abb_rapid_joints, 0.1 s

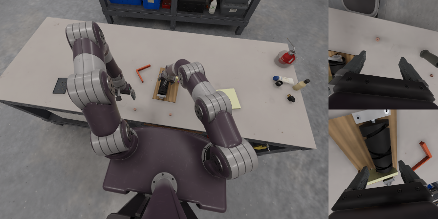R joints -28 78 11 53 6 16 27, 583 95 93, 30 19 -93, 4 98 22, 84. L joints 23 40 29 100 0 10 -23, 381 322 152, -1 -1 -100, 0 100 -1, 94. Torso joints 830. Base. Camera 2 12 922, 39 6 -92, 16 -99 0
T_ROB_R: MoveAbsJ [-27.8,78.2,10.7,52.9,5.9,16.3,26.8], vmax, fine, tool0;
T_ROB_R: g_MoveTo 84.1;
T_ROB_L: MoveAbsJ [22.6,40.5,29.3,100.0,0.1,10.2,-22.7], vmax, fine, tool0;
T_ROB_L: g_MoveTo 94.0;
Set_torso [830.0];
Set_base [0.0,0.0,0.0];

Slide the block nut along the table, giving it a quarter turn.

T_ROB_R: MoveAbsJ [-27.7,79.8,10.1,51.4,5.8,16.8,26.8], vmax, fine, tool0;
T_ROB_L: MoveAbsJ [22.6,40.5,29.3,99.9,-0.2,10.3,-22.4], vmax, fine, tool0;
